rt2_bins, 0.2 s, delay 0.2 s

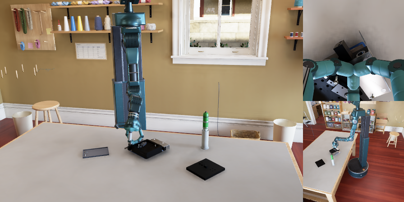R 471 -93 806, 0 0 -100, -84 54 0, 0, tips 0 -8 136, 7 4 136, -7 4 137. Base. Camera 1959 -369 1548, -92 24 -30, 26 96 -3

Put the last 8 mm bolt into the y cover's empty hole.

0 128 128 128 128 128 128 255 128 128 128 128 128 128 128 128 128 128 128 128
